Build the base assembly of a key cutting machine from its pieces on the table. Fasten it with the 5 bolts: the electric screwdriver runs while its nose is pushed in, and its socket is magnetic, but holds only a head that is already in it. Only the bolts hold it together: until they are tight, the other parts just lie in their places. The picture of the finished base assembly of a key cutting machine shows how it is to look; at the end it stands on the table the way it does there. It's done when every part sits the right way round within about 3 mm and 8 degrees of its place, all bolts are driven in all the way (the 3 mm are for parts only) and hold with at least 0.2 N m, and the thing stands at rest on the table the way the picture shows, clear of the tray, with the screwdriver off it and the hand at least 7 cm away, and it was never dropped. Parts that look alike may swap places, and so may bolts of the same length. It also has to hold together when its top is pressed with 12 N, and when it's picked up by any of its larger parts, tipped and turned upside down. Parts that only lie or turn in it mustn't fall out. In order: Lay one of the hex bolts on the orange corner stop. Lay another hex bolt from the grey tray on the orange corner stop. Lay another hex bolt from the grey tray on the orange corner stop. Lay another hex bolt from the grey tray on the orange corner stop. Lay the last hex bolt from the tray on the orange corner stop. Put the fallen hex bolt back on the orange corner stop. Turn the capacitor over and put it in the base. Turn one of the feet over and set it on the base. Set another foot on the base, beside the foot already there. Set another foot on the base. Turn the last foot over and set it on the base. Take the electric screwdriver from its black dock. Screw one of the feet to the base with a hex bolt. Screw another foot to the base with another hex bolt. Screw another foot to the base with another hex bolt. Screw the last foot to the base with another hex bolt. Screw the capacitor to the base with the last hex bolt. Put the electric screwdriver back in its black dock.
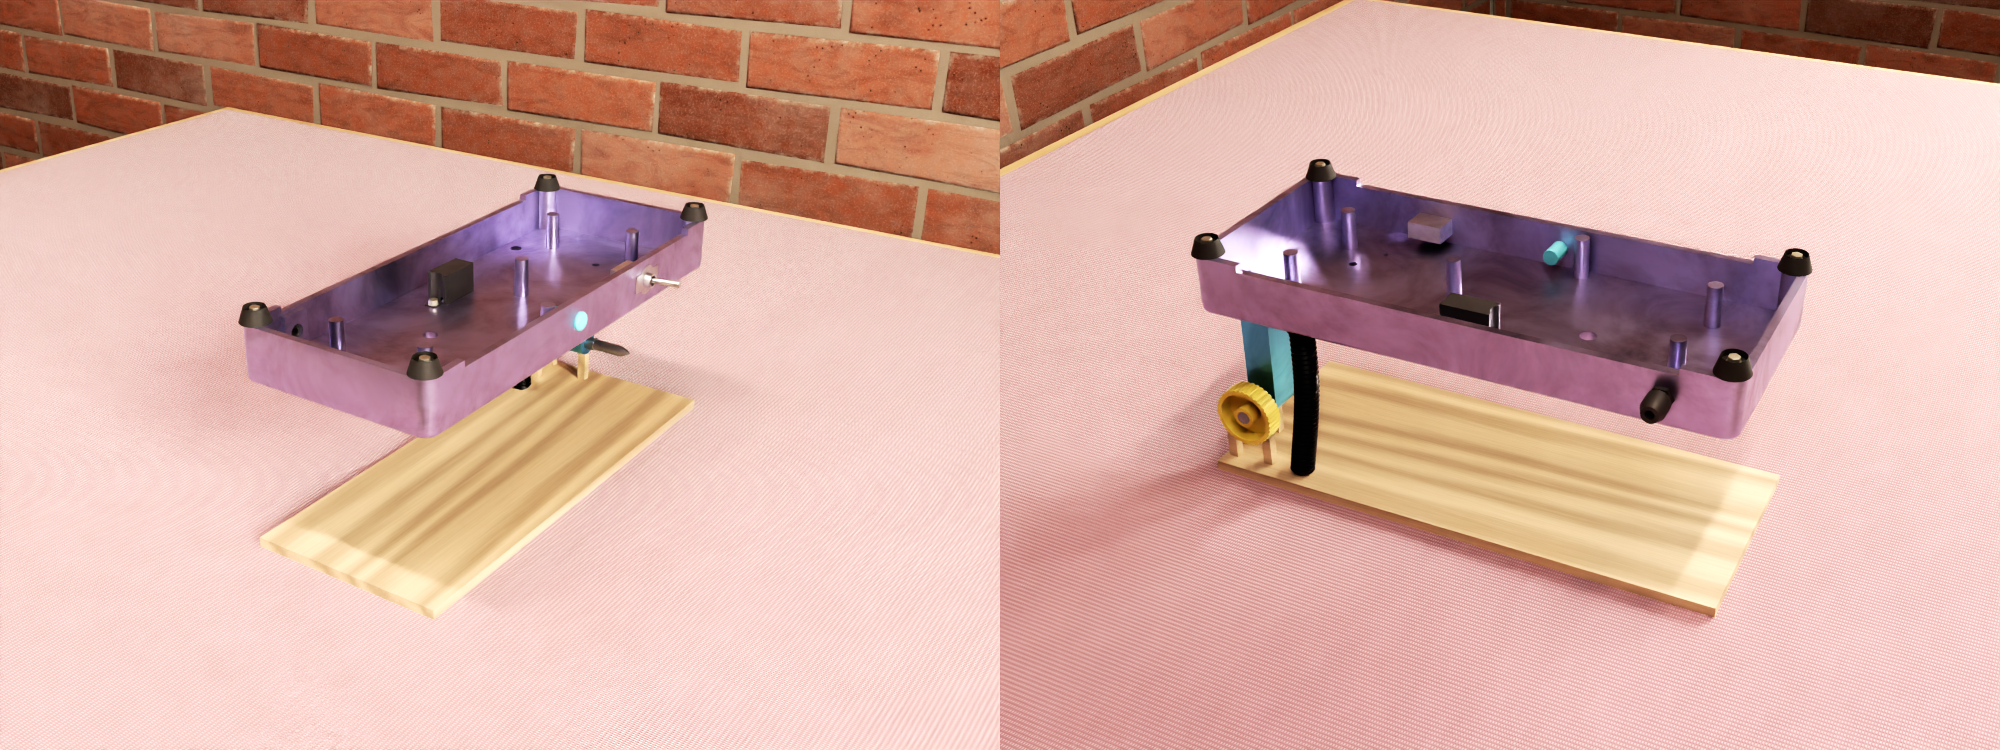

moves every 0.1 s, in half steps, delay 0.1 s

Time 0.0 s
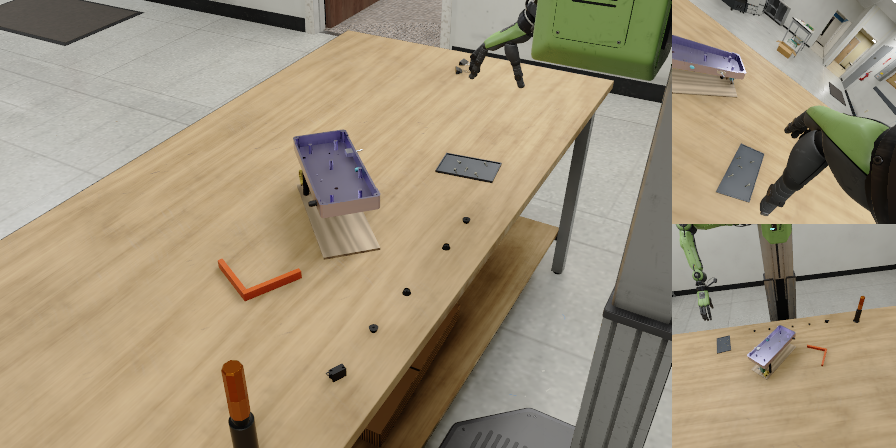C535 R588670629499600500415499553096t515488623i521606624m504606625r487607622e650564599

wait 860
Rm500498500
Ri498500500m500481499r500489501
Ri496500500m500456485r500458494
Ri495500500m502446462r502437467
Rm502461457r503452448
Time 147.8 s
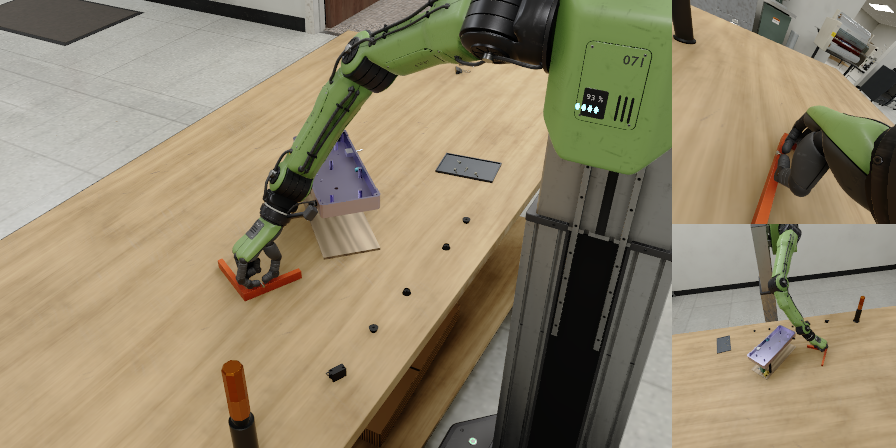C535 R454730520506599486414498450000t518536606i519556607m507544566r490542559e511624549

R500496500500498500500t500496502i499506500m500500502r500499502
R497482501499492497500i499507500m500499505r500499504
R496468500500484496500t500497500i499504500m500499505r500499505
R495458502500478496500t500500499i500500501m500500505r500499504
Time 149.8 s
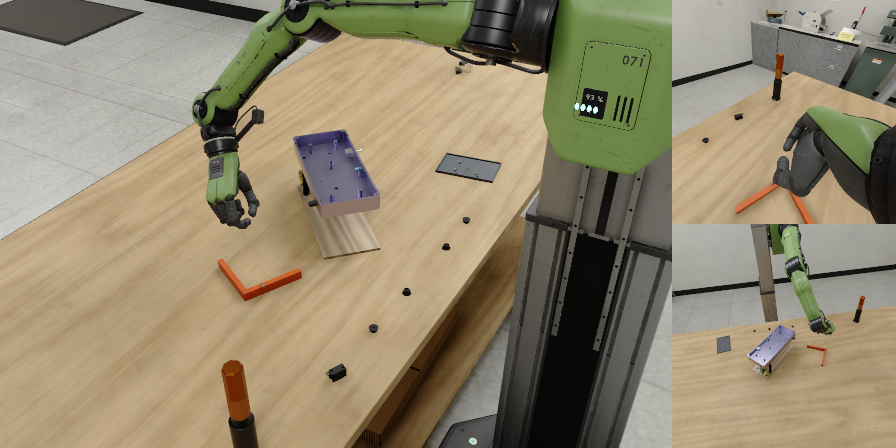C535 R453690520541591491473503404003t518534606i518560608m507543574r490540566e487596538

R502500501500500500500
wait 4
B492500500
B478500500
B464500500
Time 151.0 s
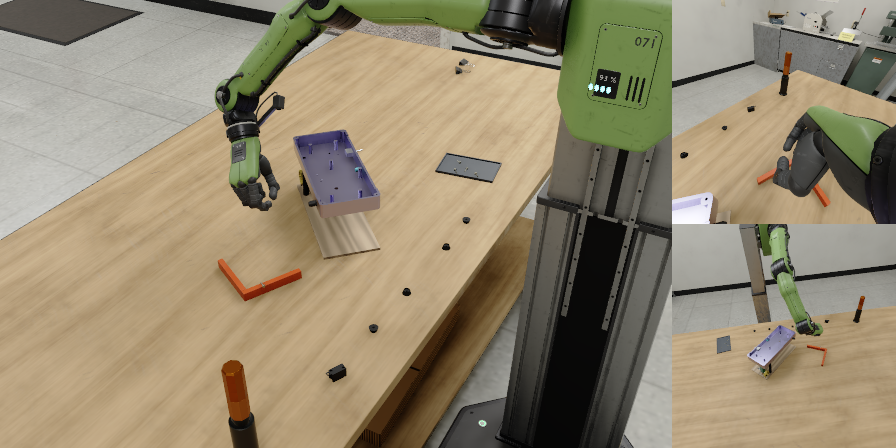C535 R463690536541591491473503404003t518534606i518560608m507543574r490540566e496596553

R495502496 B490500490
R502502518500504500500 B480500477
R515500552498508499500 B467501462
R526500574498510499500 B455502449
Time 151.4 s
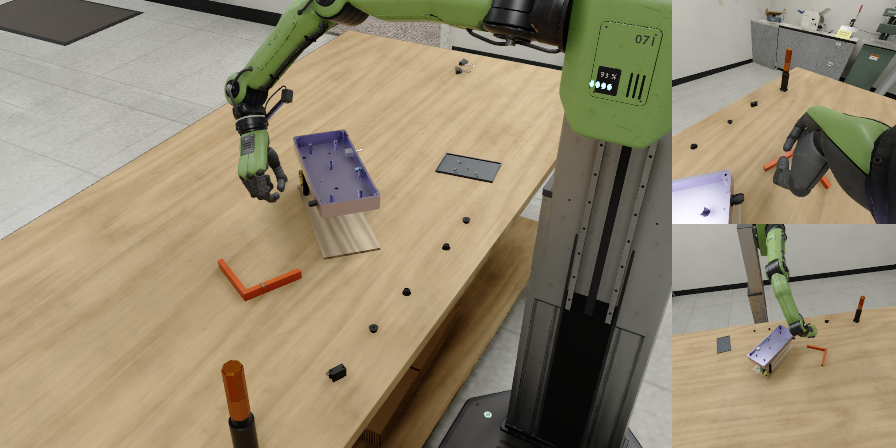C535 R466691545541591490469504405003t518534606i518560608m507543574r490540566e503597563

R527500570497512501500 B446503442
R521498546499510502500 B441503437
R516498527500506500500 B438504434
R513498518501504498500 B438504433
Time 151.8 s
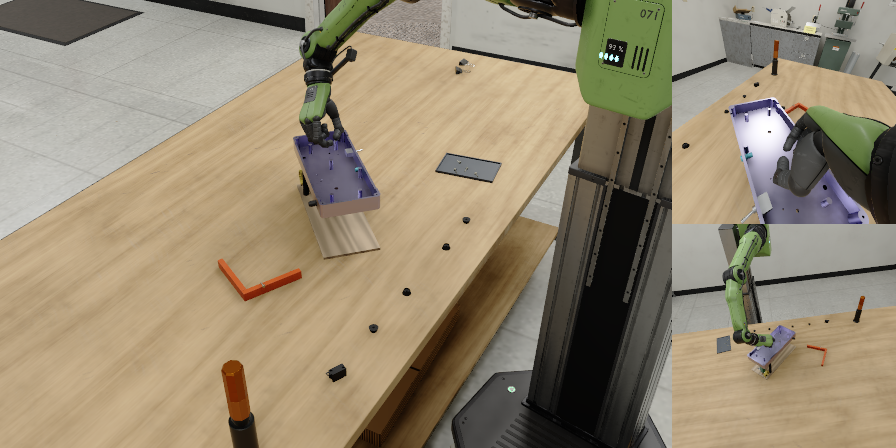C535 R497691601536591479446502416003t518534606i518560608m507543574r490540566e535600602

B440504436
R499498497 B445503442
R490500481502496501500 B452503450
R478498468502494501500 B463502460
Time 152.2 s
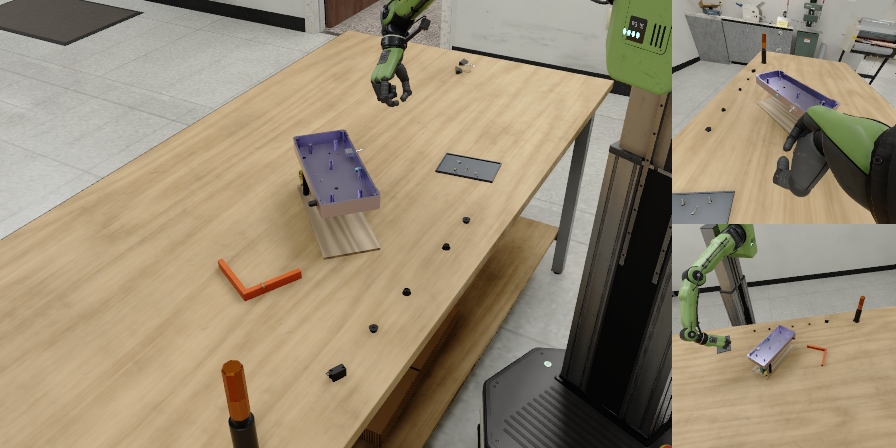C535 R538691645532590471429503430003t518534606i518560608m507543574r490540566e574601637

R468498460502492501500 B474501473
R458498452502490501500 B487501488
R454498451503490499500
R458498457503492499500
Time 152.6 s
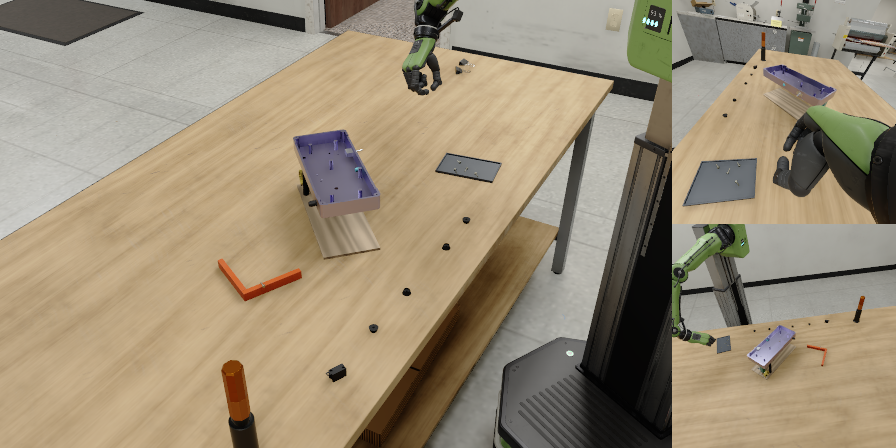C535 R552691653530591471427502431003t518534606i518560608m507543574r490540566e589599648

R476498472502494501500
R493498489
hold
R503498499
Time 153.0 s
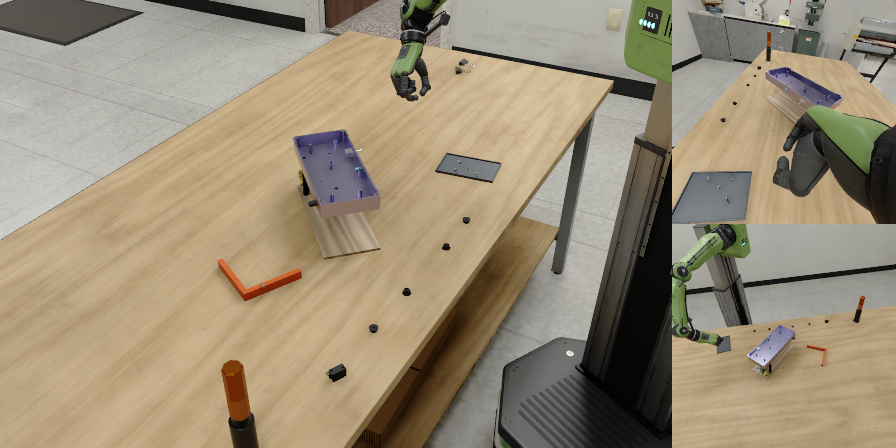C535 R546690647532591473431503428003t518534606i518560608m507543574r490540566e584596646

R499498497500500500500
R497500497
hold
hold
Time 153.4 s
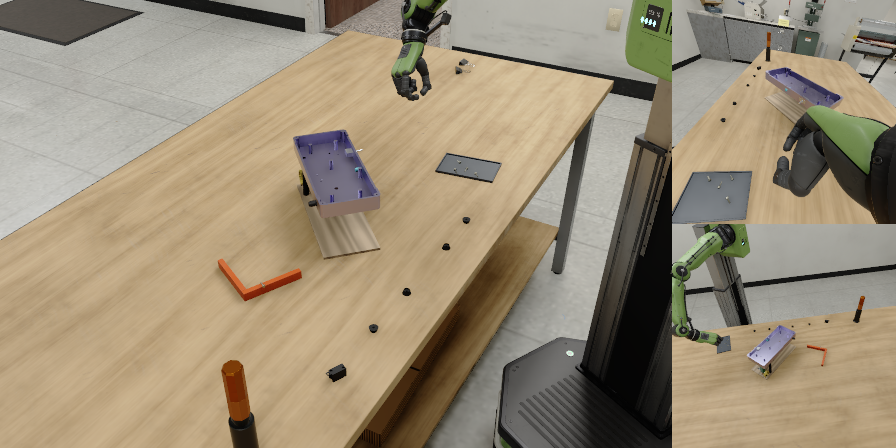C535 R546690647532591473430503428003t518534606i518560608m507543574r490540566e585596646

R502500501500500500500 B500500500
hold
hold
R504506500500502500500
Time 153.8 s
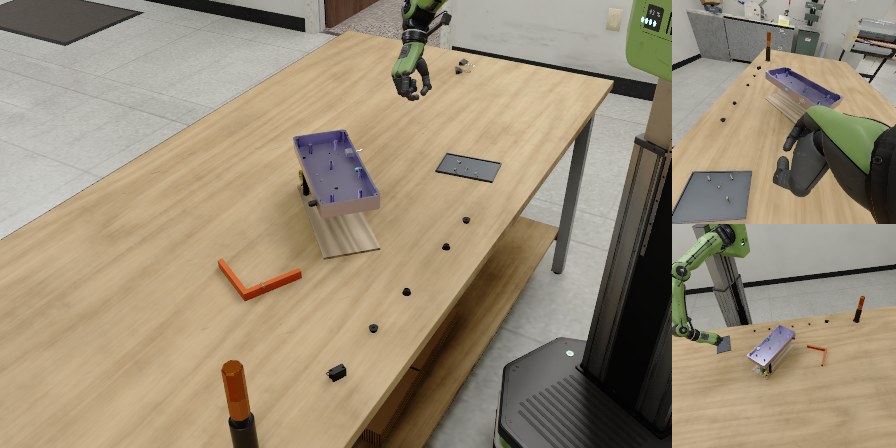C535 R546690647531591473430503428003t518534606i518560608m507543574r490540566e585596646

R514522503500508504500
R525538507502514507500
R537552510504520508500
R546564509505524508500
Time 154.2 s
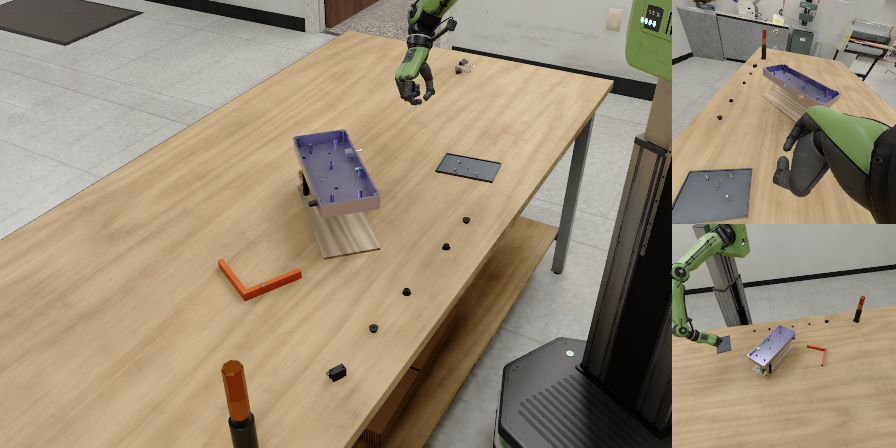C535 R549695647528592472426502432003t518534606i518560608m507543574r490540566e589598648

R549572505507526509500
R553576501508528507500
R553574494507528505500
R548566490505526504500
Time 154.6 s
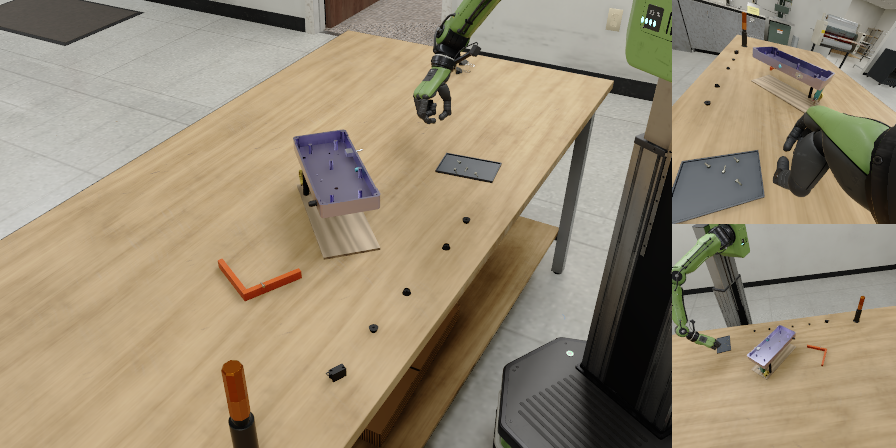C535 R559710648517595472414500448003t518534606i518560608m507543574r490540566e603607650

R541556487506520502500
R537546486504516500500
R528536487503514499500
R521526489502510501500
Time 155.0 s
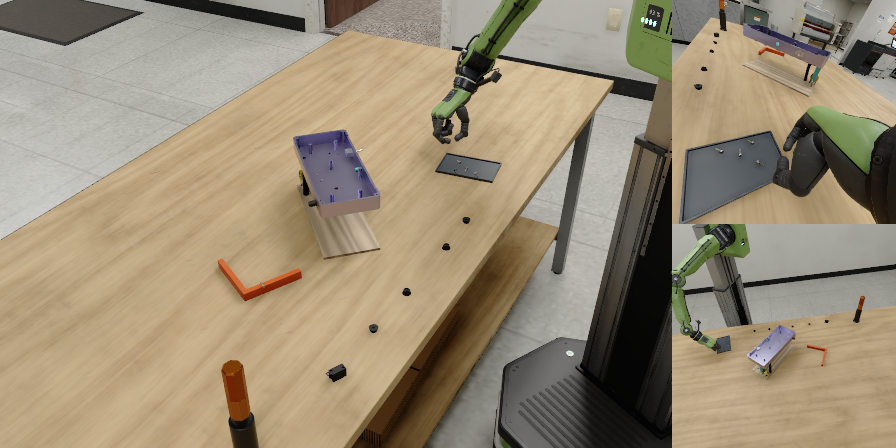C535 R569723646511596473407500463003t518534606i518560608m507543574r490540566e614615649

R511514493
hold
hold
hold
hold
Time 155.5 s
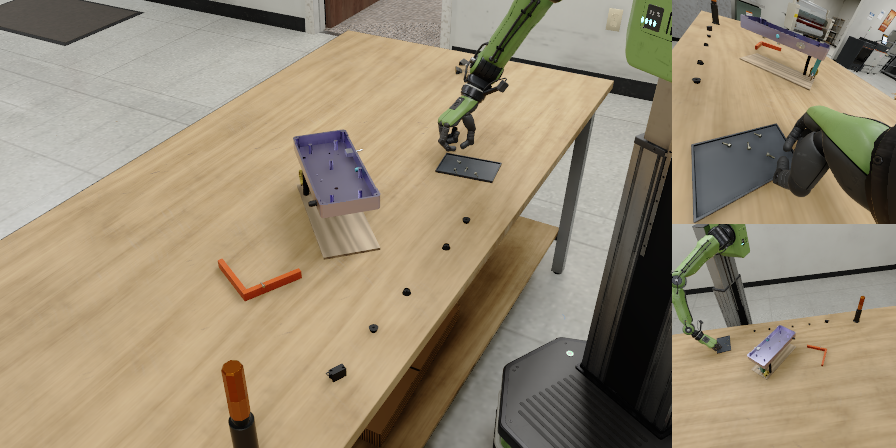C535 R571727644509596473406500467003t518534606i518560608m507543574r490540566e618618647

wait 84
R501502498500502500500
R501504498
R500506496502504501500
R498508495
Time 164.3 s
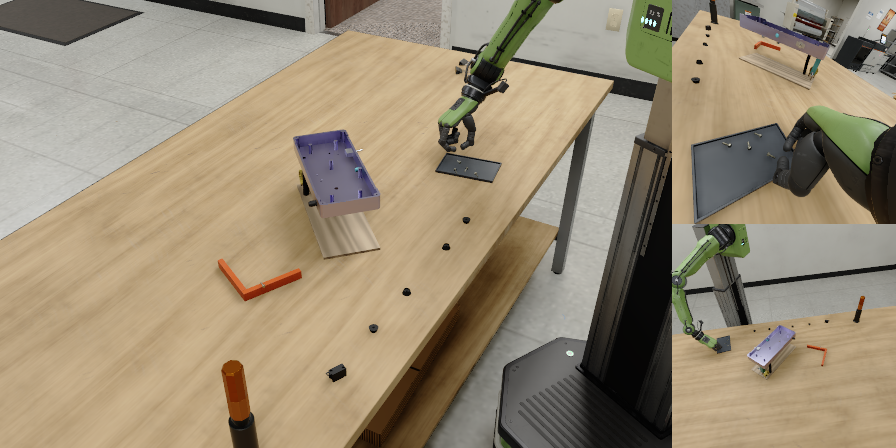C535 R571728644509596473405500468003t518534606i518560608m507543574r490540566e618619647

R498508493500504500500
R500508494500504500500
R501508492
R501508492500502500500
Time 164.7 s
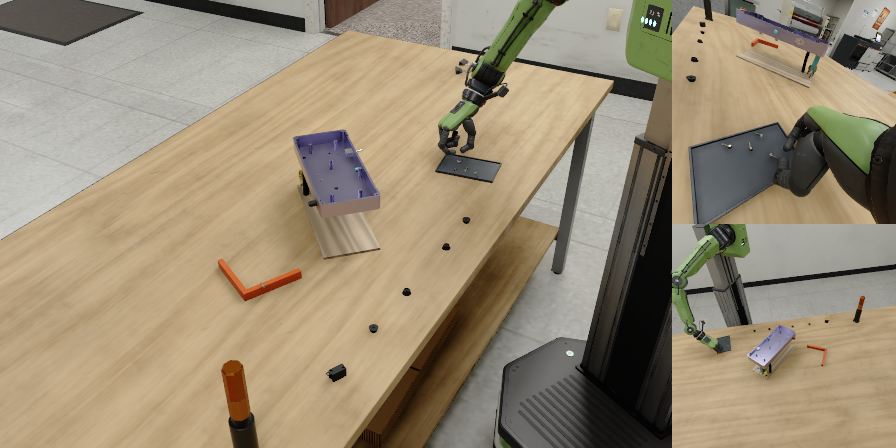C535 R571729643508596474404500471003t518534606i518560608m507543574r490540566e619620647

R500508494500504500500
R500508496502504501500
R500508494
R501508492499502502500
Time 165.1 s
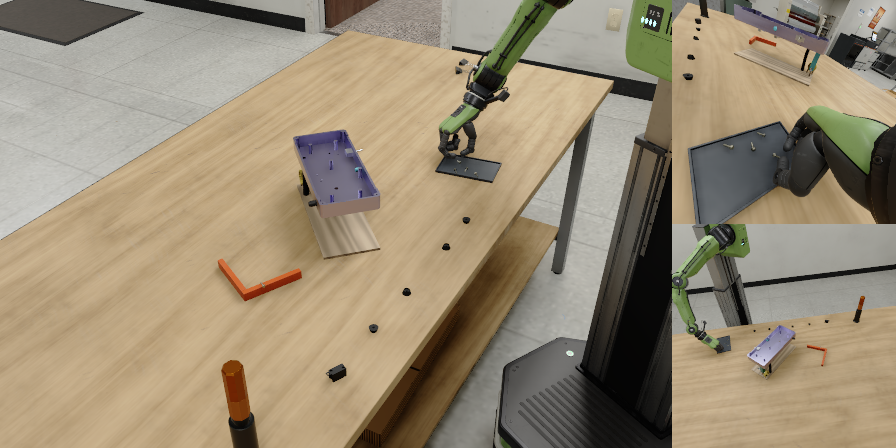C535 R571731641507596474404500473003t518534606i518560608m507543574r490540566e620621646

R500510494499504502500
R500508494500504500500
R500506496
R501504498500502500500
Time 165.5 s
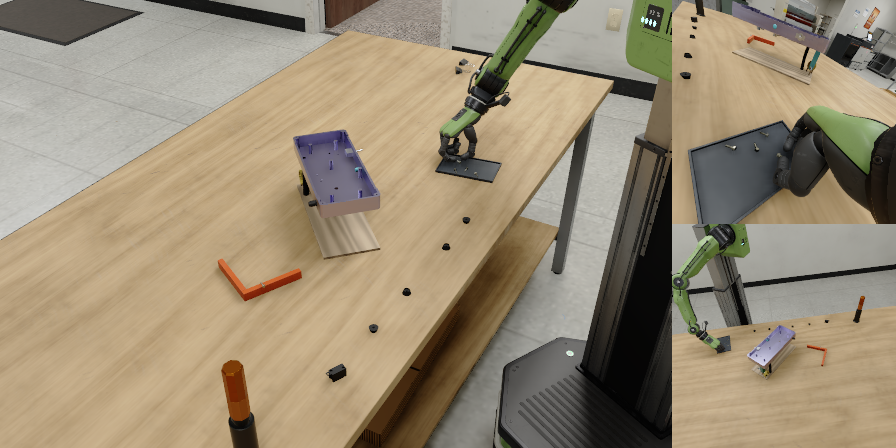C535 R571733640506596474403499475003t518534606i518560608m507543574r490540566e621623645

R500504500500502500500
R500504500500502500500
R500502500500502500500
R500502500500502500500
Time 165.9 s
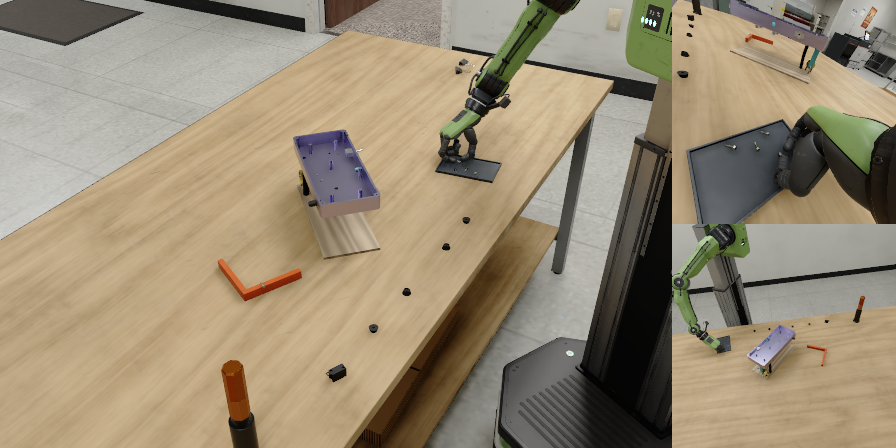C535 R571734640505596474403499477003t518534606i518560608m507543574r490540566e622624644

R500504500
R500504500500502500500
R500500500500500500500
hold
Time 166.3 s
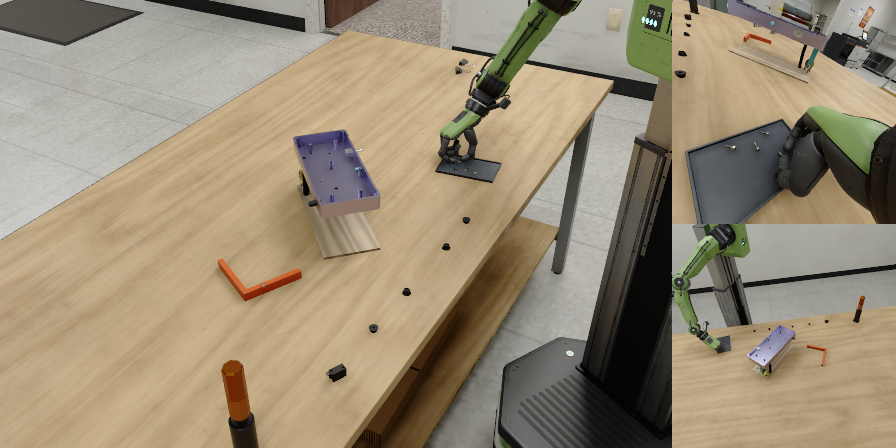C535 R571734640504596474402499478003t518534606i518560608m507543574r490540566e622625644

Rt499500500
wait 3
Rt500500501i500501500
hold
hold
Rt500500501i500499501
R500502500501502498500t500504500i500495500
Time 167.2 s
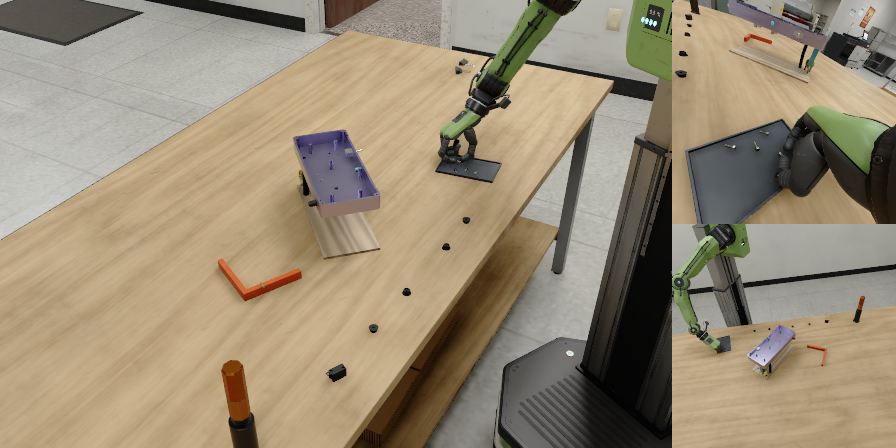C535 R571734640505596474402499478002t518534606i518561608m507543574r490540566e622625644

hold
Ri501495500
Ri501496500
Ri501496500
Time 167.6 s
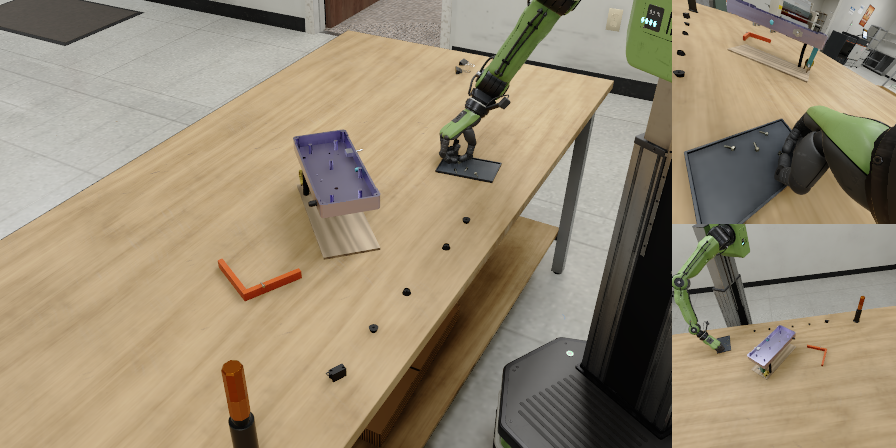C535 R571734640505596474402499479000t518538606i519555607m507543574r490540566e622625644

Rt500501500i500497500
Rt500503501
Rt500499500
Rt500501499i500498499m500500498r500500498
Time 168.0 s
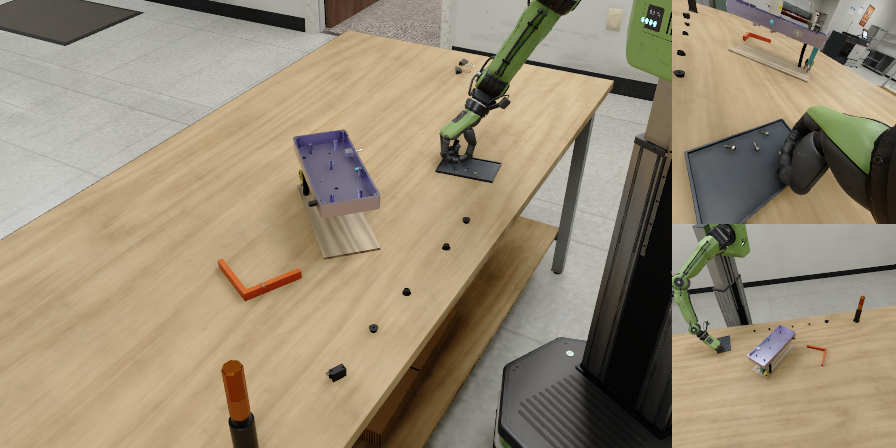C535 R571734640505596474402499479000t518539606i519552608m507543574r490540566e622625644

Rm500500497r500500497
Rt500503499i500497499m500500497r500500497
Rm500500497r500500497
Rm500500497r500500497
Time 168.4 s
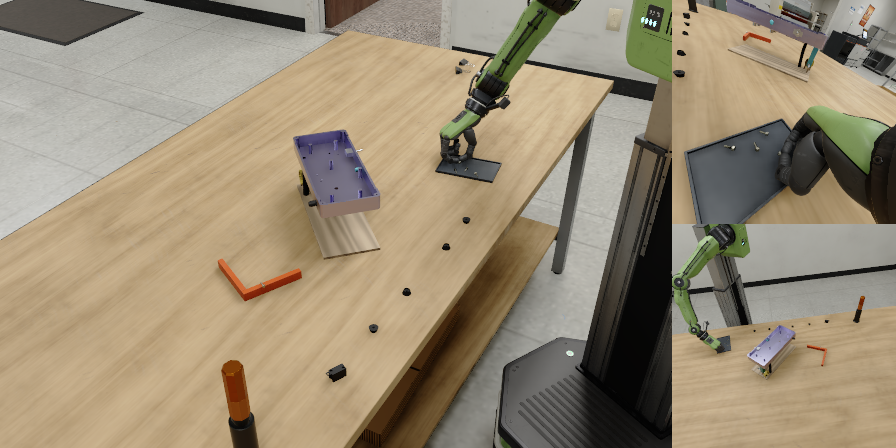C535 R571734640505596474402499479000t518539606i519552607m507543571r490540563e622625644

Rm500500497
Rr500501498
Rm500501498
Rr500501499
hold
hold
hold
hold
Rt500502499
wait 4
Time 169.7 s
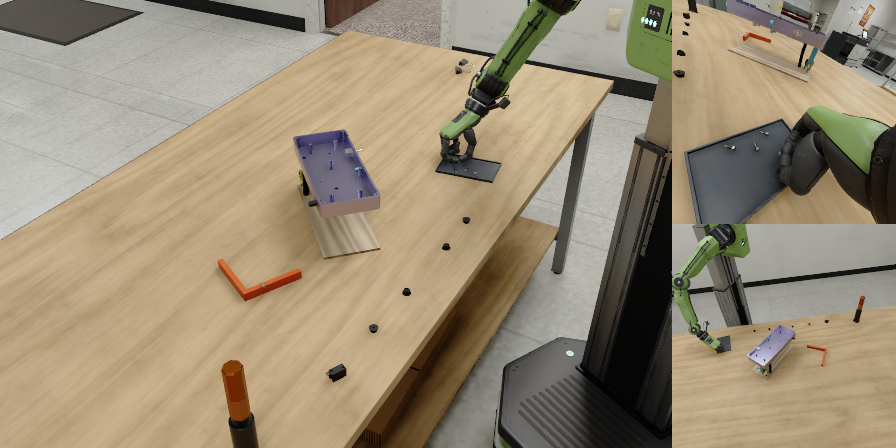C535 R571734640505596474402499479000t518539606i519552608m507545566r490542559e622625644

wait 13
Ri501497498
hold
hold
hold
hold
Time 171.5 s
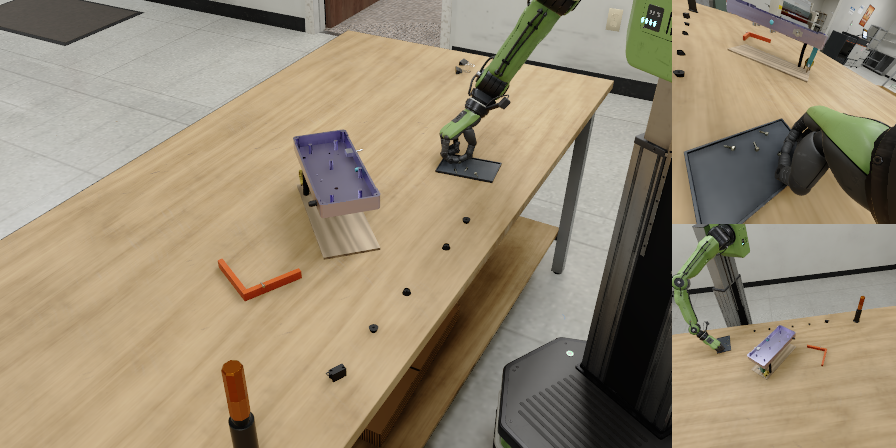C535 R571734640505596474402499479000t518539606i520552607m507545566r490542559e622625644

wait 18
R502496501500498500500
R501484503498492499500
R495470507498486499500
R487456517497482497500
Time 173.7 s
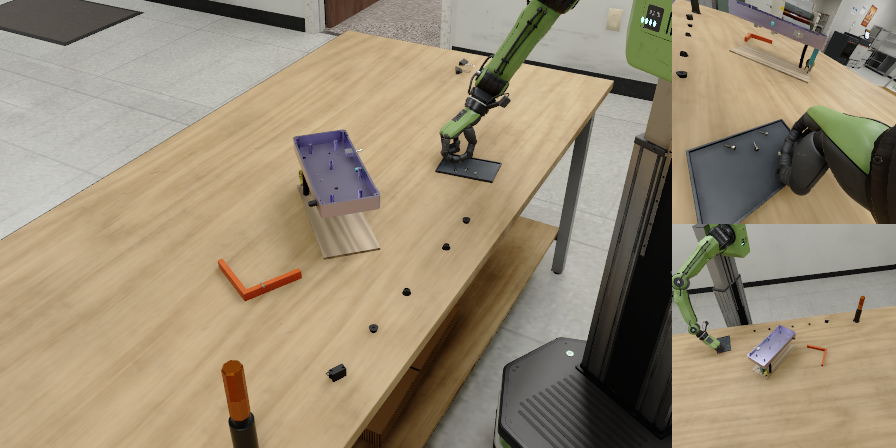C535 R571733640506596474403500476000t518539606i520552607m507545566r490542559e621623645

R479446527495480496500
R472438534493480497500
R467432537493480497500
R463428535493480495500
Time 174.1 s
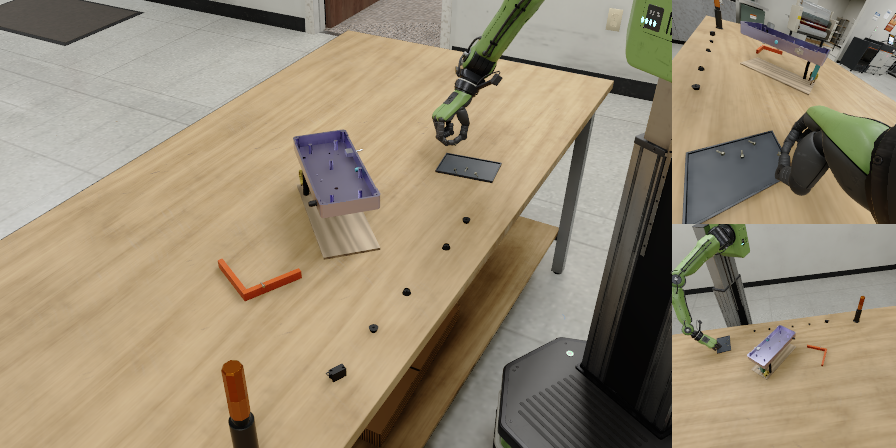C535 R567722646512595472407500462000t518539606i520552607m507545566r490542559e613614649

R464426534494480493500
R464424529494480493500
R465426525494482493500
R470430519494482493500
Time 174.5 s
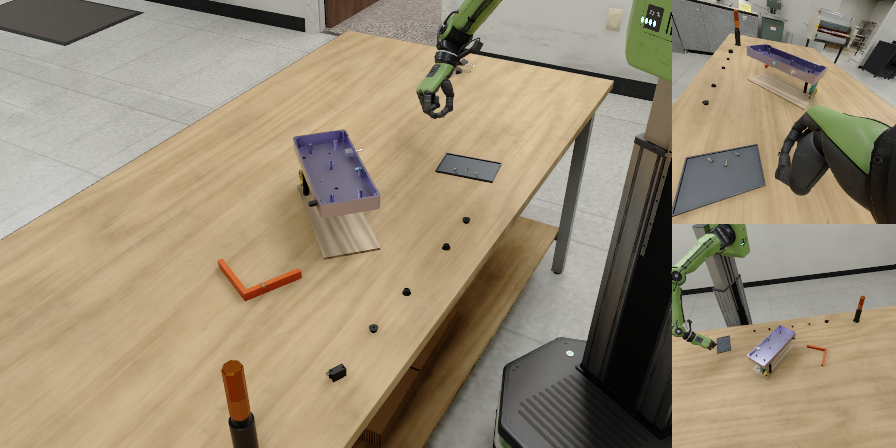C535 R559705653520593470414502448000t518539606i520552607m507545566r490542559e601606650

R474434514495484492500
R477440511495486492500
R478448507496490494500
R483458504498492495500
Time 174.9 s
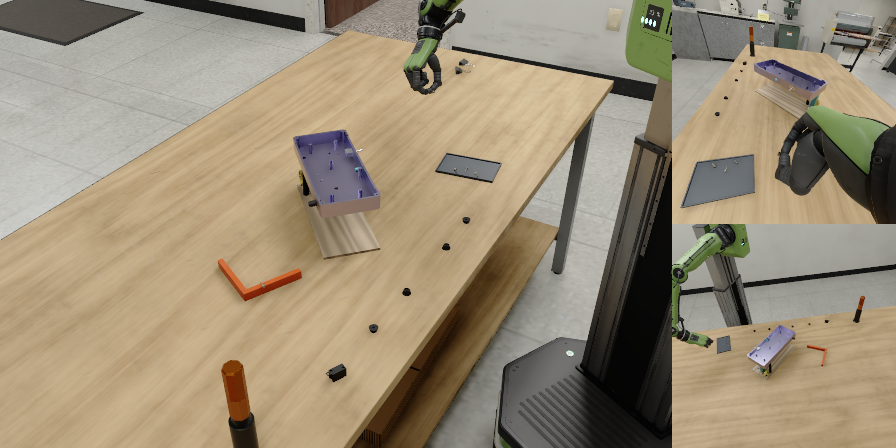C535 R553691657529590469421504438000t518539606i520552607m507545566r490542559e591599648

R489470502498494495500
R494484500499496497500
hold
hold
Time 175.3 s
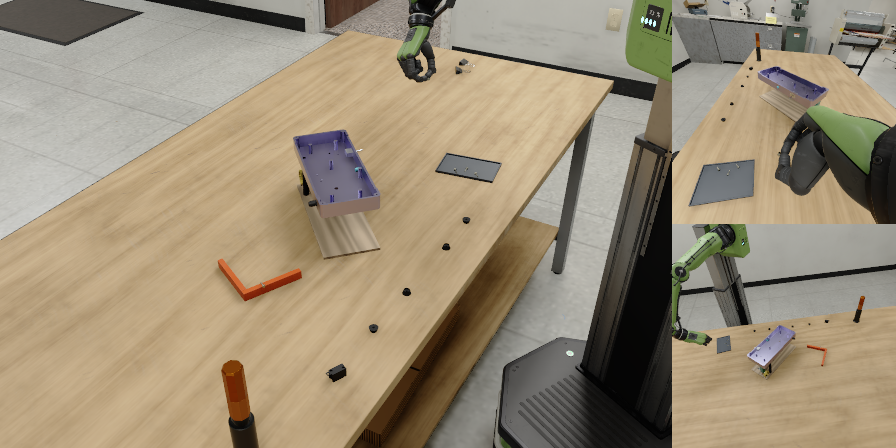C535 R550684658534589469425506434000t518539606i520552607m507545566r490542559e587597647

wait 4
B500500501
R496498494500498500500 B500500509
R485498484500496500500 B500500519
R477498476500494500500 B500500521
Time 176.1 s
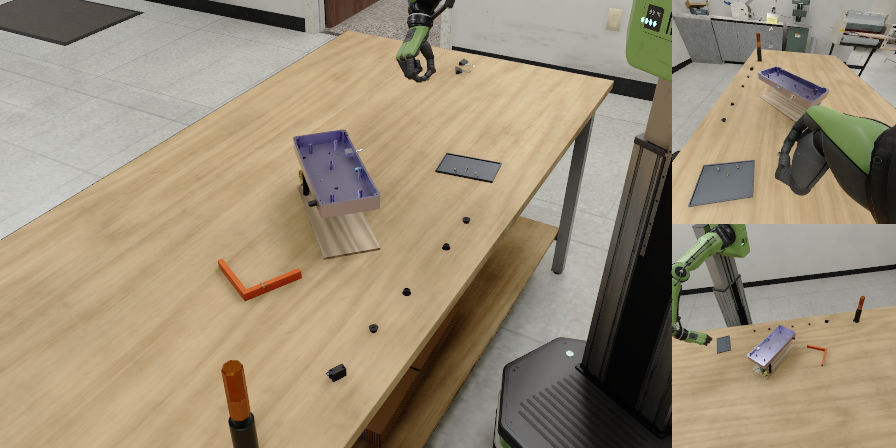C535 R549684657534589470426506433000t518539606i520552607m507545566r490542559e586597647

B501500512
R505500504500502500500 B505500507
R512502513 B514500511
R500500500500500500500 B525500520
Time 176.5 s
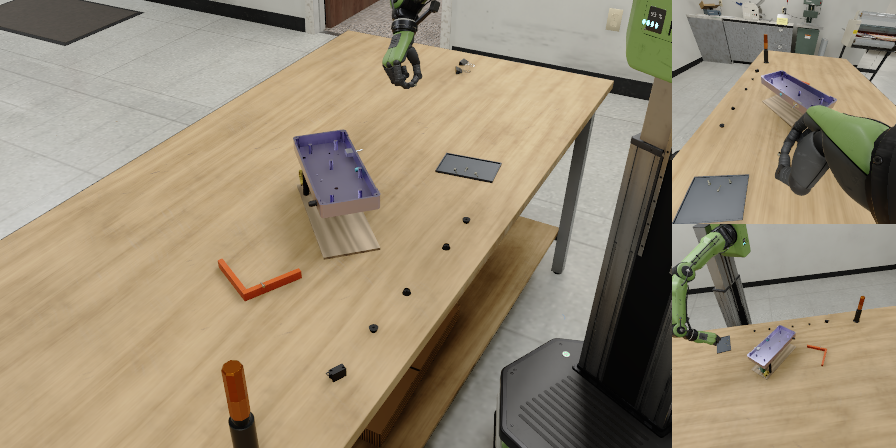C535 R541684649536589472430506429000t518539606i520552607m507545566r490542559e579596642

R479498477500496500500 B535501528
R468498465503494499500 B544501537
R471498464503492499500 B552502542
R481496470502494501500 B558502547
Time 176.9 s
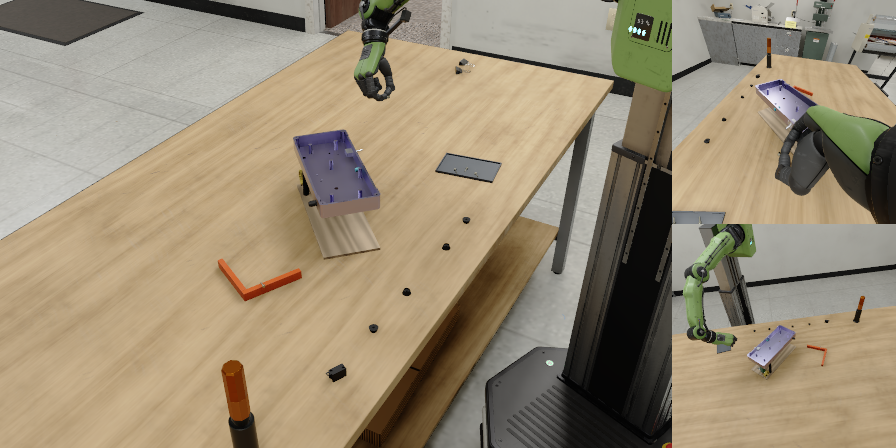C535 R519684628538589476437505422000t518539606i520552607m507545566r490542559e558595627

R488496476502496501500 B562503551
R491498479500496500500 B565503554
R492498482 B566503554
R495498490 B566503553
